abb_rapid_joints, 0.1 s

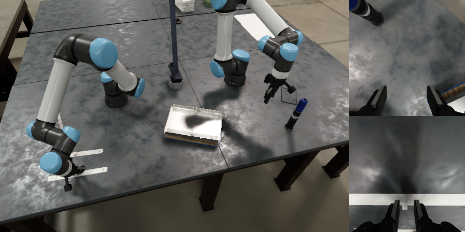R joints -35 31 97 110 100 -30, 563 -658 34, -35 3 -93, -6 -100 -1, 22. L joints -14 -10 117 106 90 -159, 481 384 230, 0 -1 -100, 57 -82 1, 60. Camera 1227 -321 1076, -65 16 -74, 24 97 0
T_ROB_R: MoveAbsJ [-35.1,30.7,97.1,110.4,100.2,-30.1], vmax, fine, tool0;
T_ROB_R: g_MoveTo 21.8;
T_ROB_L: MoveAbsJ [-13.7,-10.4,116.8,106.3,90.0,-159.2], vmax, fine, tool0;
T_ROB_L: g_MoveTo 59.8;

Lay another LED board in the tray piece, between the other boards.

T_ROB_R: MoveAbsJ [-35.1,30.8,97.5,111.0,100.3,-30.1], vmax, fine, tool0;
